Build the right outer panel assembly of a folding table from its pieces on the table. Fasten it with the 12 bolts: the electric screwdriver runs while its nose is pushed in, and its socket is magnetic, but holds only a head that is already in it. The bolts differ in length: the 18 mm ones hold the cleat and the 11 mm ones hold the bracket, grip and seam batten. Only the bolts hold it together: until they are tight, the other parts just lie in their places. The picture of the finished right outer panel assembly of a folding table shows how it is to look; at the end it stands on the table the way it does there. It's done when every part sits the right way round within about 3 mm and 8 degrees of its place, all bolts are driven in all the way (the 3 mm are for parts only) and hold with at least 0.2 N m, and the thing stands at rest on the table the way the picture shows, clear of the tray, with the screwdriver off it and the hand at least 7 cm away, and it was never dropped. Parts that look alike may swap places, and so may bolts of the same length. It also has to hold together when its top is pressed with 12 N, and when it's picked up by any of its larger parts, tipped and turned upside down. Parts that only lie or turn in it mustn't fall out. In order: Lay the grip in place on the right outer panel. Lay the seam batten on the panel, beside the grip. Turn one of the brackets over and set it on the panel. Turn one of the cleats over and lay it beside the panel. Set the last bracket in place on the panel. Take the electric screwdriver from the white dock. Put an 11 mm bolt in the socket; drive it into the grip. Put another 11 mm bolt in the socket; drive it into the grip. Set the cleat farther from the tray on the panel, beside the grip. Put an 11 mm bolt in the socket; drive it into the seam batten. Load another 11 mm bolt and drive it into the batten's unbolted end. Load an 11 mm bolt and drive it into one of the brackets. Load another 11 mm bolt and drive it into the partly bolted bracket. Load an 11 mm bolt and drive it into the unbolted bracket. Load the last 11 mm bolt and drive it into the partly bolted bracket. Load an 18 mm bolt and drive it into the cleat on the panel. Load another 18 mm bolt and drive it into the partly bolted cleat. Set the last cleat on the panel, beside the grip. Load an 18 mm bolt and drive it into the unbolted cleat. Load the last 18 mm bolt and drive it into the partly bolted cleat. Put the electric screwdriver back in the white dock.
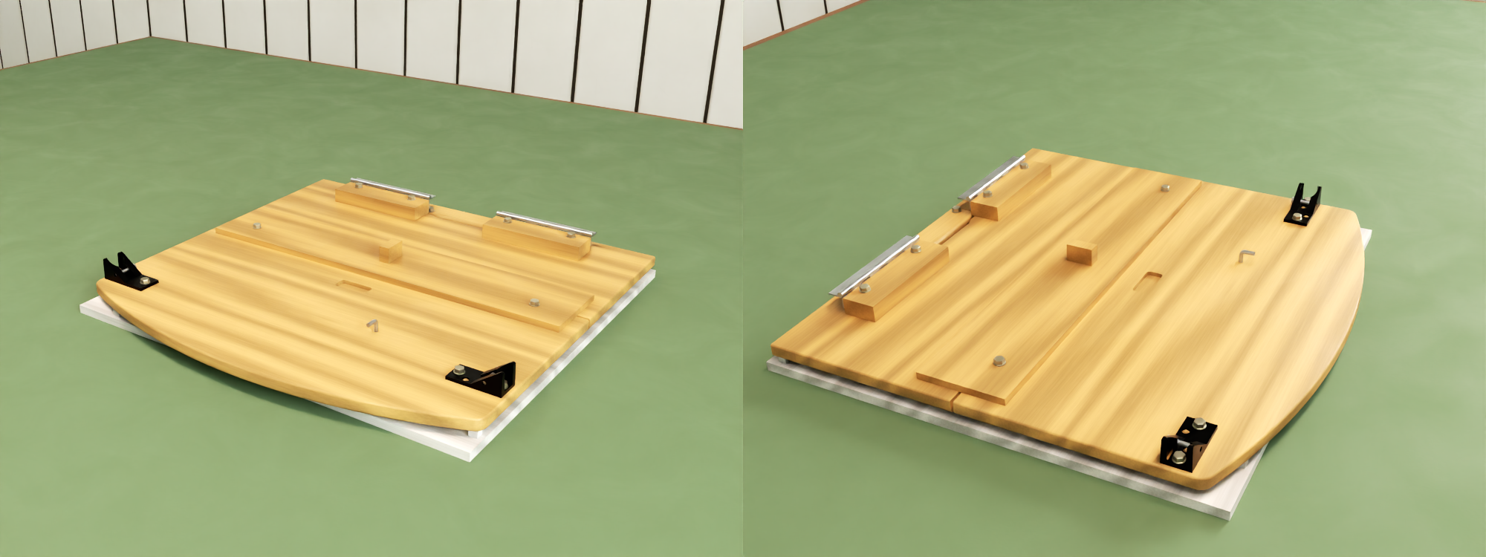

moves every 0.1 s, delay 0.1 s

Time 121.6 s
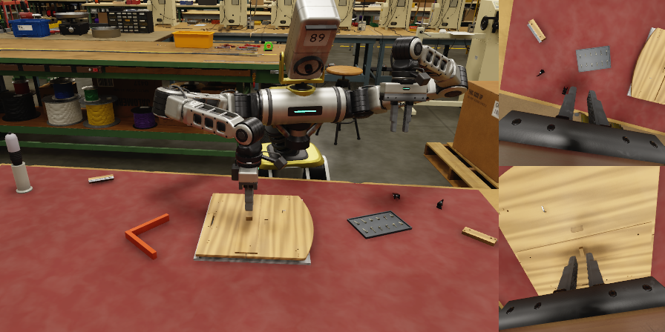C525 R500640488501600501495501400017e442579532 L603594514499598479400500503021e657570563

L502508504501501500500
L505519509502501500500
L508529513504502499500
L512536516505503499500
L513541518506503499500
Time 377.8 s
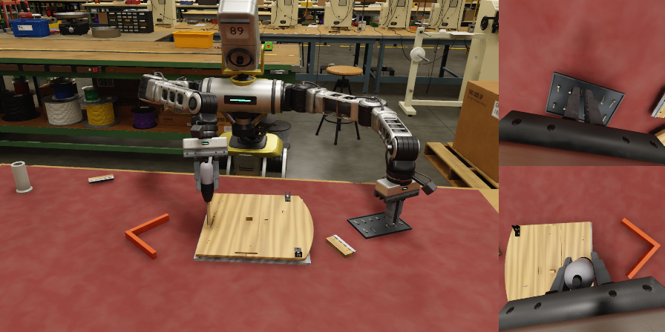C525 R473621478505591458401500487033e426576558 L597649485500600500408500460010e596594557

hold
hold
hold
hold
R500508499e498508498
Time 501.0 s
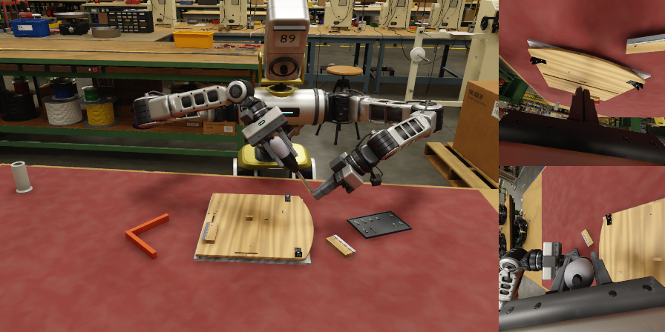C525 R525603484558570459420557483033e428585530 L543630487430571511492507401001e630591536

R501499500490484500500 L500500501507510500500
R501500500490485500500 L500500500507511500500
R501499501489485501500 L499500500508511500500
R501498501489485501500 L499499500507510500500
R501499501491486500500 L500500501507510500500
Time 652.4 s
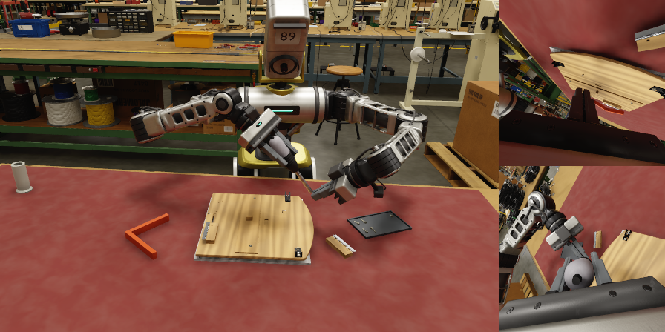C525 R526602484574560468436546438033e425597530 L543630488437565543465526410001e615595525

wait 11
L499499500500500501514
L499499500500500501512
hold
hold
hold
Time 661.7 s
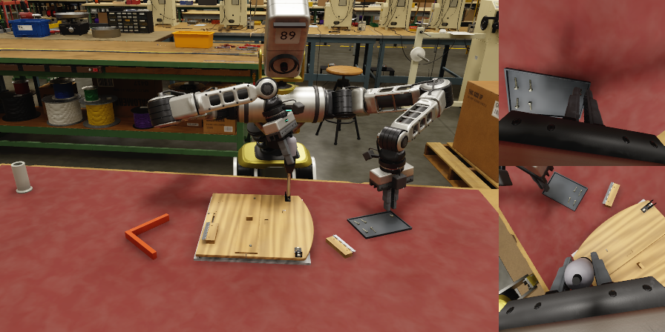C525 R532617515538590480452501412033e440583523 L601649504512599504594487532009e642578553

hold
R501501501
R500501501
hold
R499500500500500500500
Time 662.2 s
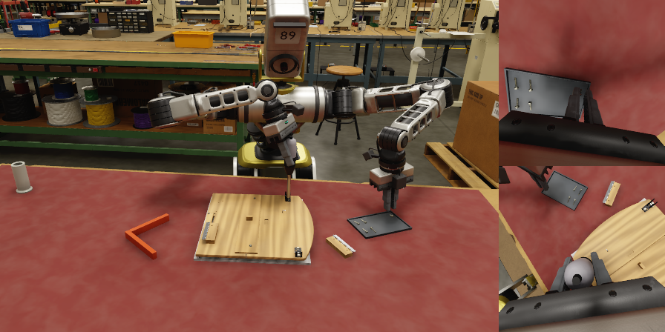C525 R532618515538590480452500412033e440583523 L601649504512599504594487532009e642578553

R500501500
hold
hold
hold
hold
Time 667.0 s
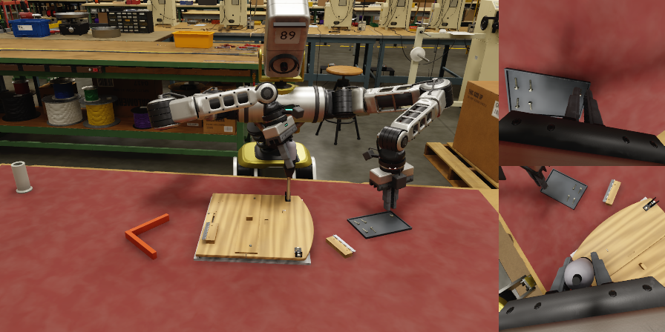C525 R532620515538590479452500412033e440584523 L601649504512599504594487532009e642578553

R500505500
R500505500
R500506500
hold
hold
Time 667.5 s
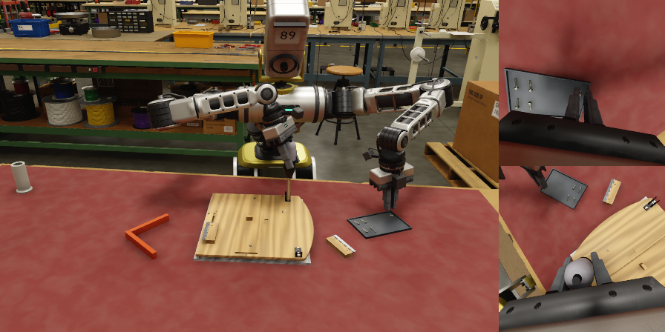C525 R532621515538590479452500412033e440585523 L601649504512599504594487532009e642578553

hold
hold
Re502512497
R500505500
R500506500
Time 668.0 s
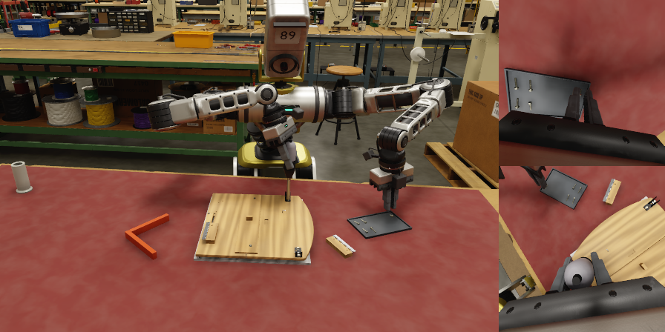C525 R532621515538590479452500412033e440586522 L601649504512599504594487532009e642578553

R500506500
hold
R500506500
hold
R500507500
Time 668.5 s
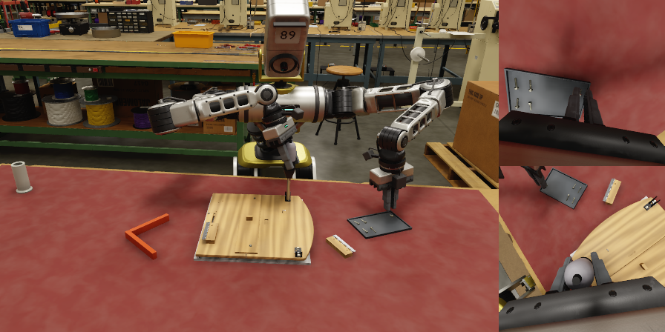C525 R532621515538590479452500412033e441587522 L601649504512599504594487532009e642578553

hold
hold
R500506500
hold
hold
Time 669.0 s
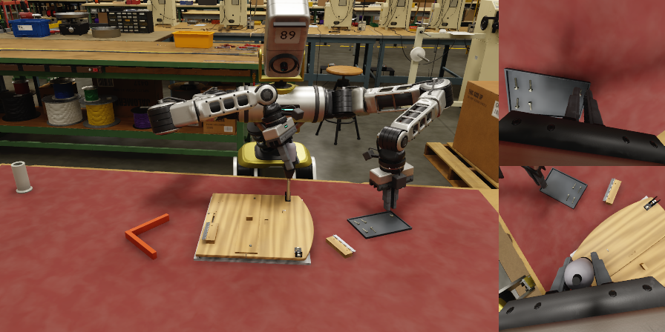C525 R532621515538590479452500412033e441587522 L601649504512599504594487532009e642578553

R500506500
hold
hold
hold
R500506500
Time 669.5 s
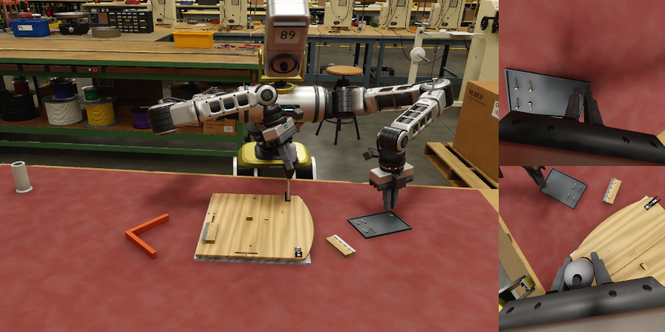C525 R532621515538590479452500412033e440588522 L601649504512599504594487532009e642578553

hold
hold
hold
R500506500
hold
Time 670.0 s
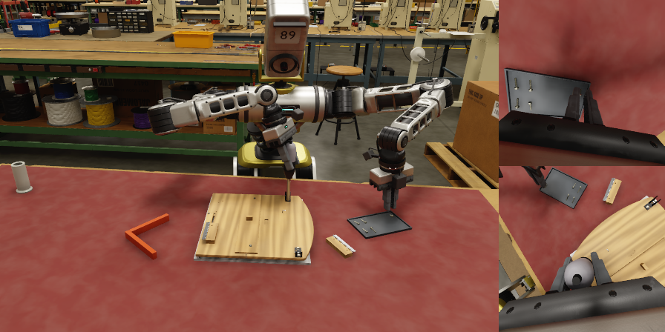C525 R532621515538590479452500412033e440588522 L601649504512599504594487532009e642578553

L500502499
R500506500 L500504499
L501507500500501500500
L501510500
L500510500500501500500
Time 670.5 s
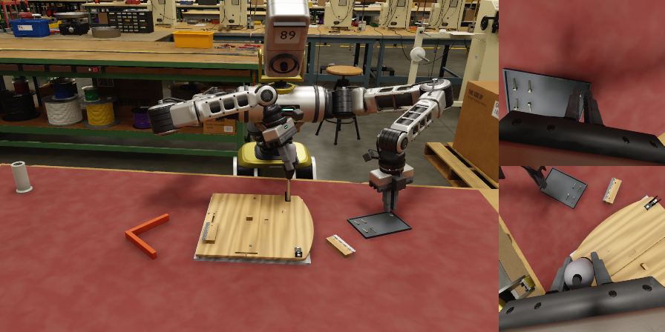C525 R532622515538590479452500412033e440588522 L602650503513599504594487531009e642579553

R500506500 L500508500
L500505500
L499502499
hold
L498501499499500503500
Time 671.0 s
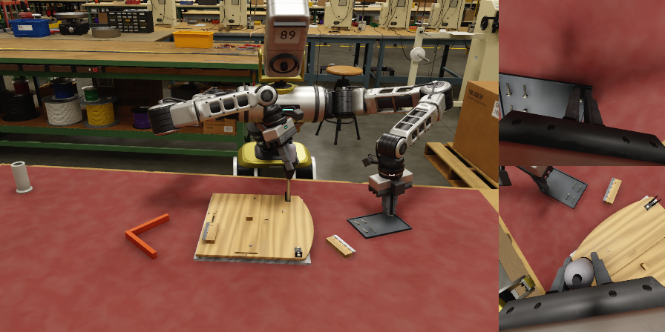C525 R532622515538590479452500412033e440588522 L602654504513599504594487530009e642580552

L499502499497500509500
L500503500497500512500
L501502500498500508500
hold
hold
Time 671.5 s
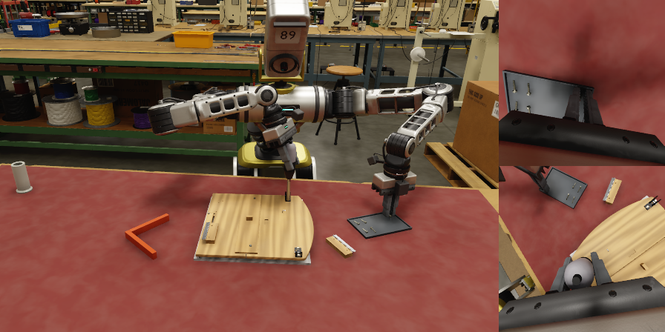C525 R532622515538590479452500412033e440588522 L601655503500600500595500531009e646583557

L500500500500500500497
hold
L500500499500500500497
hold
hold
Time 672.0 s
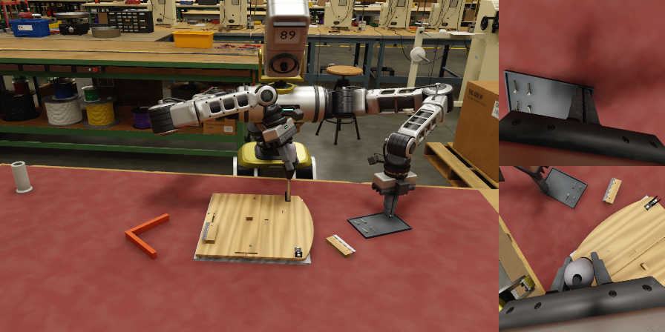C525 R532622515538590479452500412033e440588522 L601654503500600500595500531002e646583557

L500500500500500500509
hold
hold
hold
hold
hold
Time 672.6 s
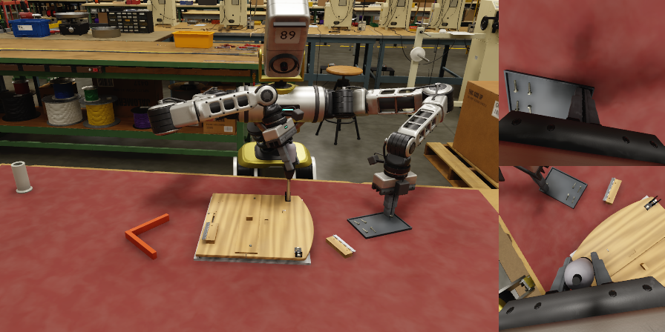C525 R532622515538590479452500412033e440588522 L601654503500600500595500531002e646583557

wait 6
R500505500500499500500 L500500500500500500490
R500500500500496500500 L500499500
R500496501500494500500 L500497500
R500497500 L500493500
R500497500 L500490500
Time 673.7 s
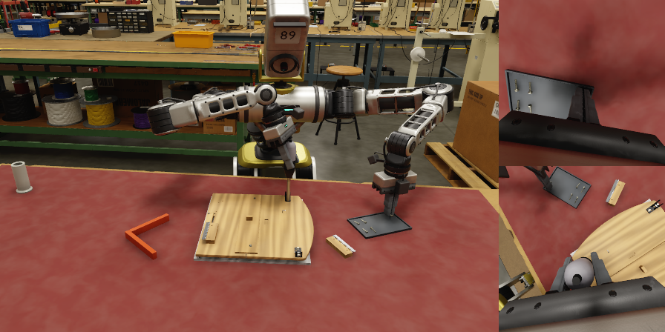C525 R532621515539590482457500410033e440588522 L601653503500600500595500531001e646583558

R500495500 L500488500
R500493501 L500488500
R500493501 L500490500
R500494500 L500494500501500500500
L500497499
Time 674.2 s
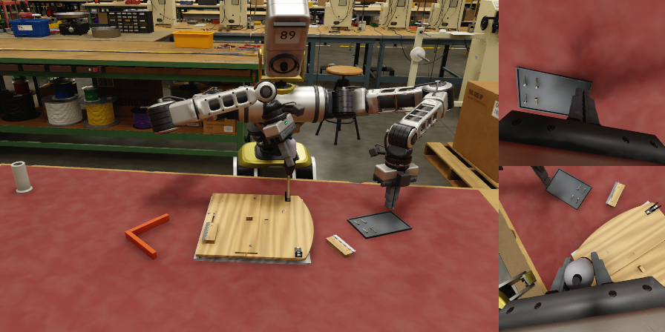C525 R532618516539590482457500410033e440587522 L601648503500600500595500531001e647581559

hold
hold
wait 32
R500497500 L500499501
R500493500 L499495500
R500484500500502499500 L497486499499503501500
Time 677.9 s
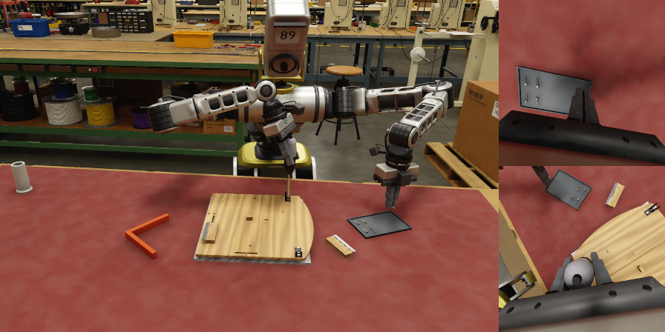C525 R532618515539590482457500410033e441586522 L601647503500600500595500531001e646581558

R499476496501506498500 L492480498499508504500
R496476485504516494500 L480481495498519510500
R494480474507527490500 L470487491496530515500
R492487466509536486500 L463494489492536518500
R492492462511541483500 L460498488489538520500e498507494
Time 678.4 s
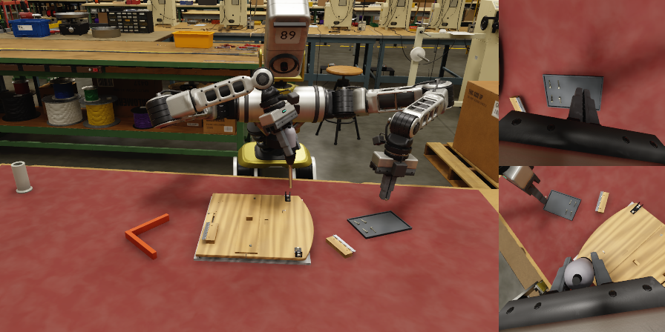C525 R530608509542588478438510422033e439583523 L593639501486599499599514504001e646580558

R490495460513543480500 L459498489486539521500
R489495460513543478500e487506506 L458496489483538520500
R491494465511537480500 L457495488479538521500
R492495473509528484500 L455495487475538521500
R496497484506517490500 L456496487471536521500
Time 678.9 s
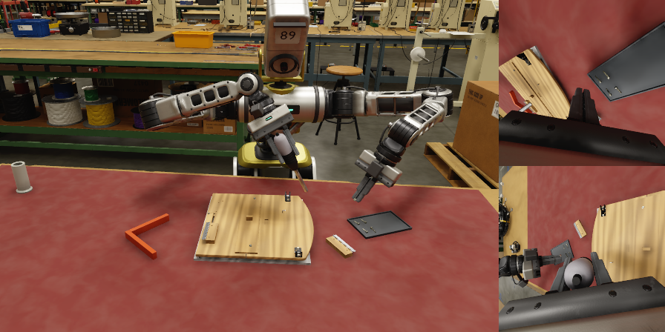C525 R526604489549579462413549490033e434586526 L571637494449586495566535433001e644586553

R498498492502508495500 L457496488469532521500
R500499498500503498500 L462496489472526518500
L467497492477519514500
L474498495485511509500
L483499498493505504500
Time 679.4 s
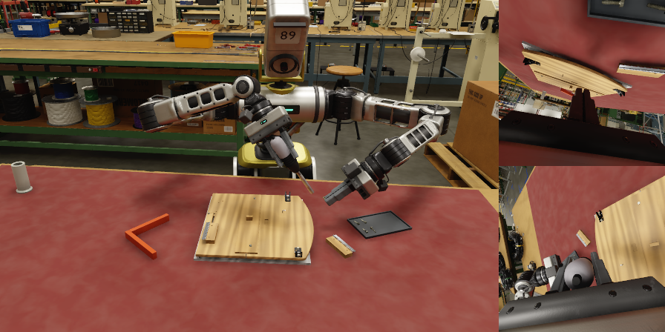C525 R525604484549576458418557507033e433587526 L550635488421561493511503401001e640598546

L491499499498502502500
L496500500
L499500500500500500500
hold
hold
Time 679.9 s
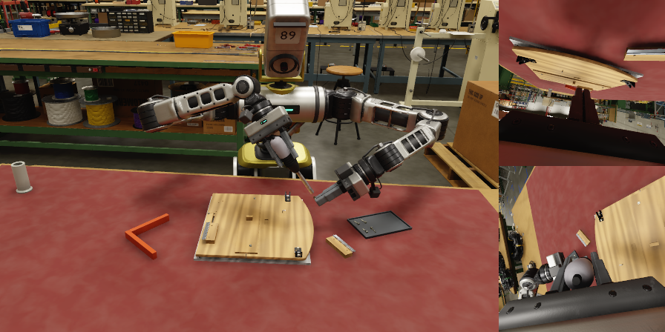C525 R525604484549576458418557507033e433587526 L545635487418557493507497400001e639600544

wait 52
L500498501
L500496502
L499494502
L497493501
L497494501
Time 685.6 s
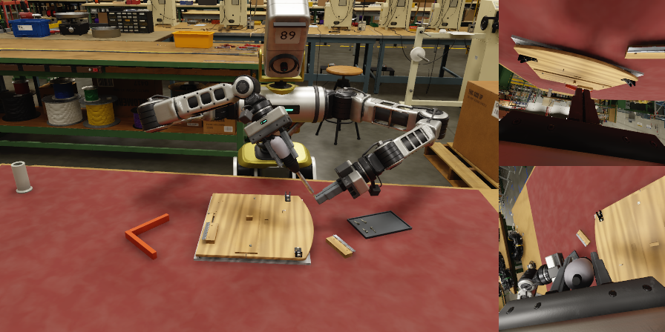C525 R525604484549576458418557507033e433587526 L545633488418557493507497400001e639599544

L497496501
L498498500
L498498499
hold
R500500500 L498500500
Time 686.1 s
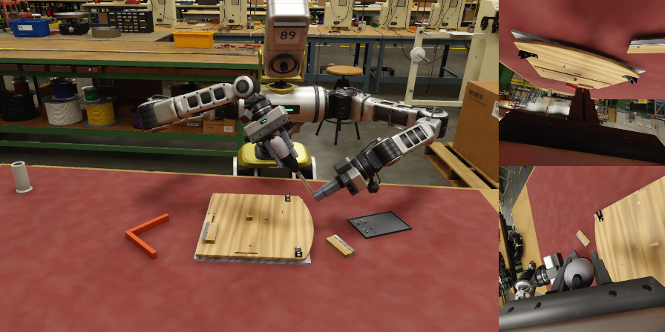C525 R525603484550576458418557507033e433587526 L543631488419558493507497400001e638598543

hold
L498500501
L499499501
L500499500
R501500500500500499500
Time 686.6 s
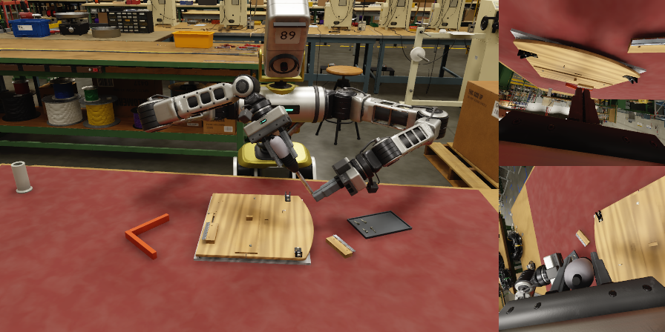C525 R524604484549576458418557507033e433587526 L543632488419558493507497400001e638598543

L500499500
hold
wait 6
L500499500500500498500e499493499
L501498500500500493500
R501500500499498500500 L501498500501501489500
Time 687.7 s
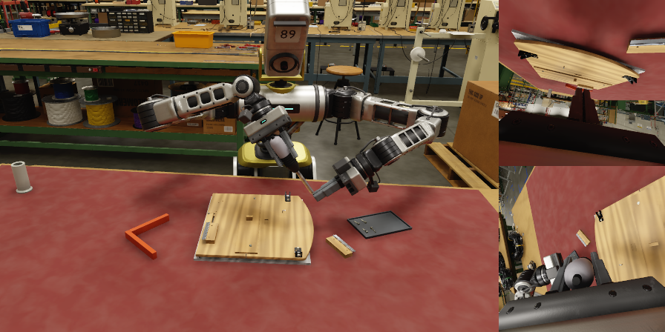C525 R525603484550576458418557507033e432587526 L543631487420560493506497400001e638597543

R500500500498496500500 L501499500502503489500
R501499500495492500500 L500498500504505492500
R501499500492488500500 L500499500506508496500
R502499500490485500500 L499499500507510499500
R501499500490484500500 L499499501507511501500
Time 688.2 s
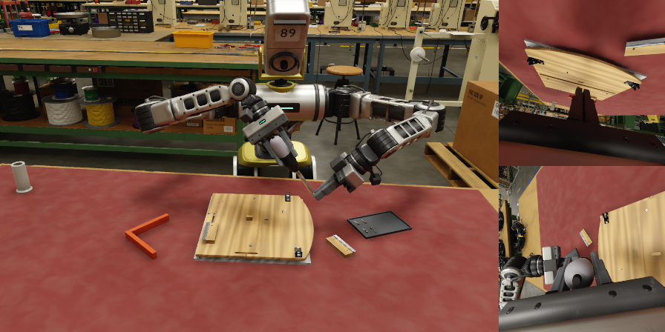C525 R525603484556572458419557490033e430588527 L544631488430571505497504400001e633591538

R501499501490485500500 L499498501507511501500
R502499501489485500500 L499498500508511500500
R502499501489485500500 L499499500508511500500
R502500500490485500500 L499499500507511501500
R502499501490485500500 L500500500507510500500
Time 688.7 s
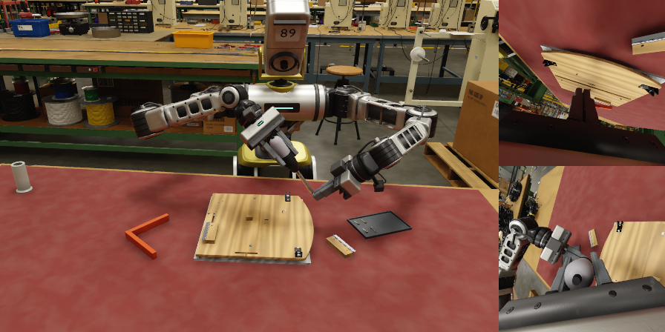C525 R526603484568563462427552456033e426593530 L543631488433568530476518405002e624593530

R502498501491486500500 L500500501507510500500
R501499501493490500500 L500499501505507500500
R500499500496495500500
L500500500
hold
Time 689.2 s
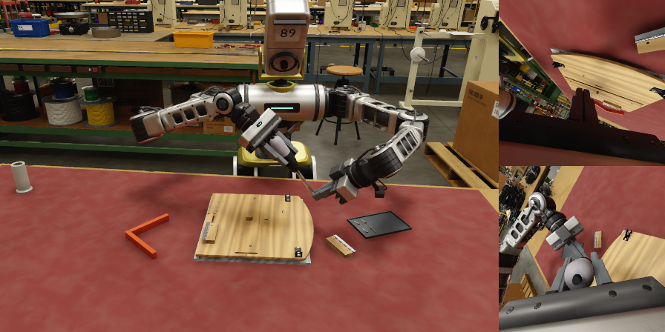C525 R526602485574559468436546438033e425597531 L543630488437565543465526410001e616595526

hold
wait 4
L500500500500501500500
hold
hold
hold
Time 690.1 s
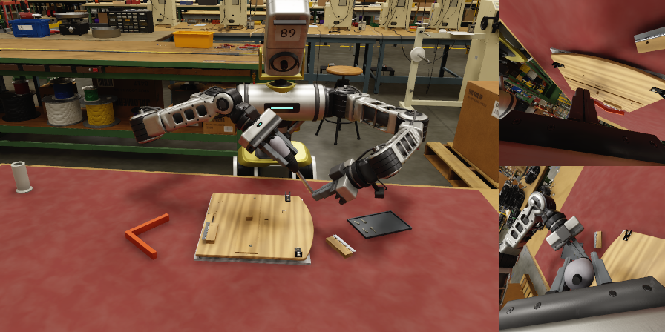C525 R526602485574559467436546438033e425597531 L543631488438565543465526410001e615595525

hold
hold
hold
L500500501500500500515
L500500501500500500513
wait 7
L504500498
L508499496
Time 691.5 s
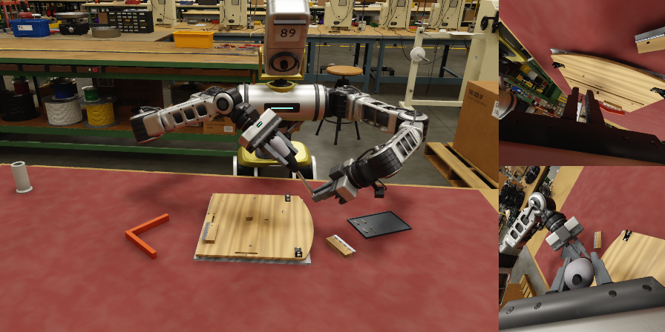C525 R526602485574559467436545438033e425597531 L543631488438565543464526410013e616595526

L513497494
L517495492
R501500501500500501500 L514495493
R501500504500499502500 L507496496500500500497
R502501512499497506500 L507495496498501499507
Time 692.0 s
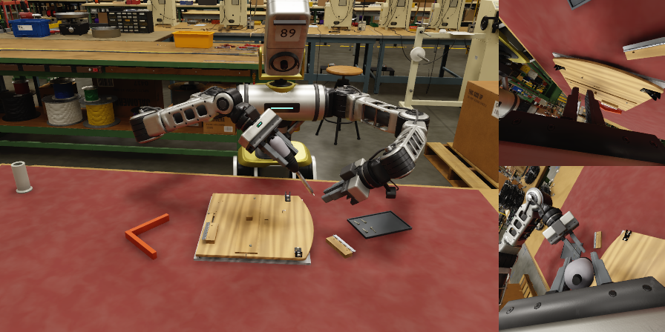C525 R526602485573560467436545438033e425597530 L550629485437565543465526410013e616594526

R504503523497494511500 L513494494496503499500
R507504536495491516500 L523499495487509496500
R510504546495488521500 L530507496477516492500
R509505551495485524500 L535514497472522489500
R508506551496484524500 L537519497470526486500
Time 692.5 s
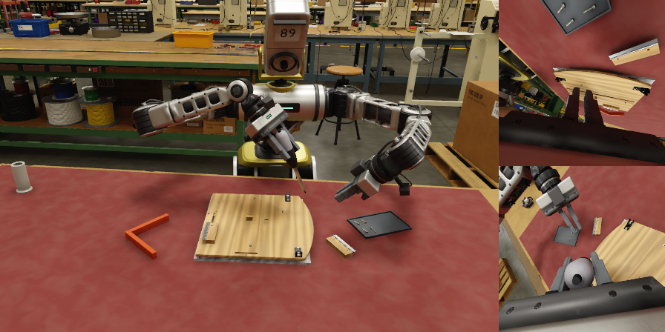C525 R529604500561574472436525427033e429589528 L559629482448576537454511412010e619591527

R506510545497485521500 L539521498471529484500
R506513538498488517500 L539519499473531482500e520489515
R504516525500492510500 L535521498477530482500
R502517512500496505500 L529523498482526483500
R501513503 L519524499489516488500
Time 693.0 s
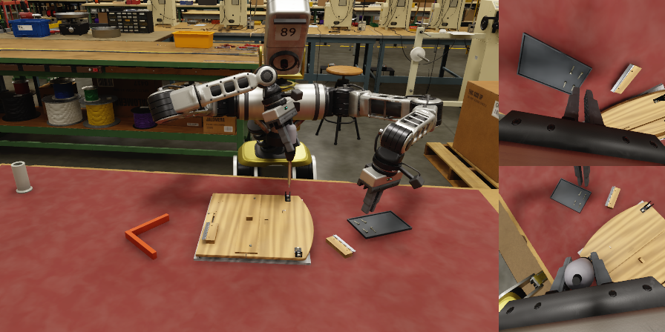C525 R532610521539590479451501413033e442579523 L580639482488599509415494448010e629586535

R500506501 L509522500495507494500
L503517500
R500500500 L501509500
L501503500500500500500
hold
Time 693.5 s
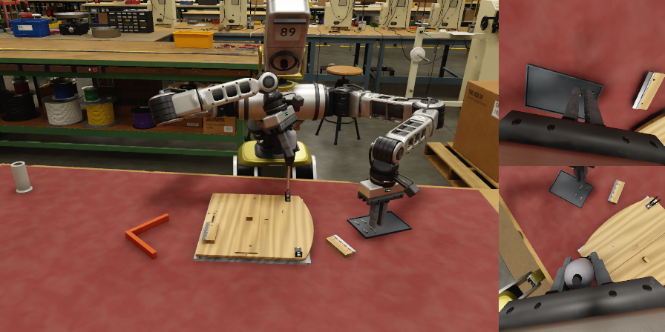C525 R532614522538590479452500412033e442581522 L585649481500600500407500462010e631589536

L500500500
hold
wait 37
R499501500
R499504500
R499506500
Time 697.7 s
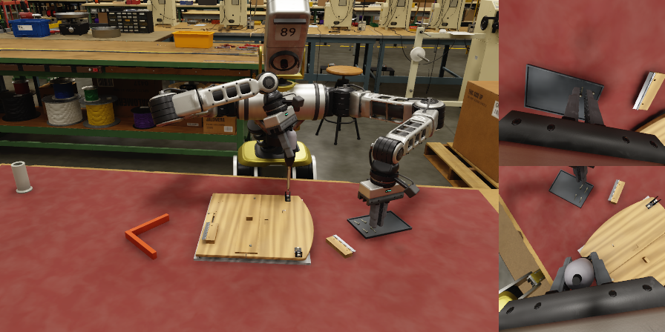C525 R532615522538590479452500412033e442581522 L585649481500600500407500462010e631589537

R499506501
R499505501
R499503500
R500501499
R500501500
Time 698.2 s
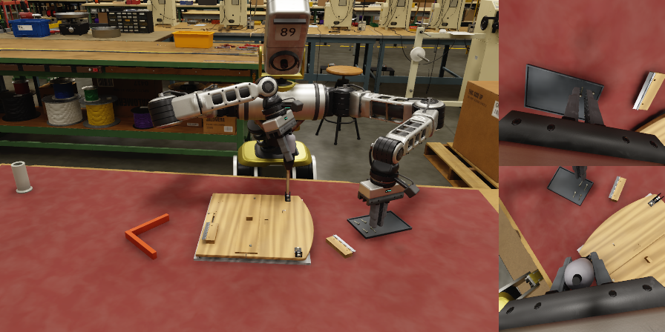C525 R532618522538590479452500412033e441583522 L585649481500600500407500462010e631589537

R500501501
R500502501
hold
R500503500
hold
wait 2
